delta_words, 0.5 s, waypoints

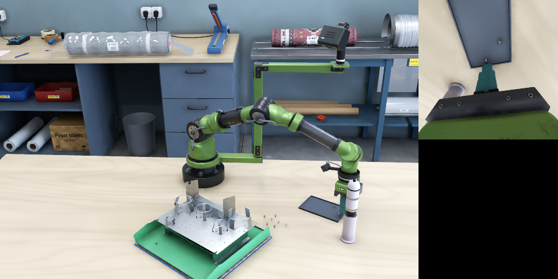R 425 878 1269, 0 100 0, 62 0 79, 0. Camera 907, -2 42 91, 100 4 0

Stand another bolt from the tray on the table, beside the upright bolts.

R left 7 down 9 away 4
